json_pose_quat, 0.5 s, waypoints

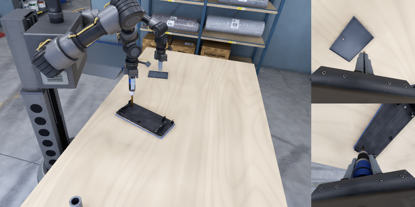R 403 -66 925, 0 0 -100, 17 -99 0, 35. L 604 306 837, 2 -7 -100, 34 -94 7, 2. Base. Camera 402 -1124 1575, 11 80 -59, 99 -9 6
{"right": {"position": [0.403, -0.066, 0.925], "rotation": [0.000, 0.996, 0.085, 0.002], "gripper": 0.035}, "left": {"position": [0.604, 0.306, 0.837], "rotation": [0.037, 0.984, 0.174, 0.001], "gripper": 0.002}, "base": [0.000, 0.000, 0.000]}

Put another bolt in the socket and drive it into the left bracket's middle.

{"right": {"position": [0.404, -0.066, 0.921], "rotation": [-0.001, 0.996, 0.085, 0.002], "gripper": 0.025}, "left": {"position": [0.562, 0.214, 0.848], "rotation": [0.252, 0.955, -0.151, 0.050], "gripper": 0.000}}
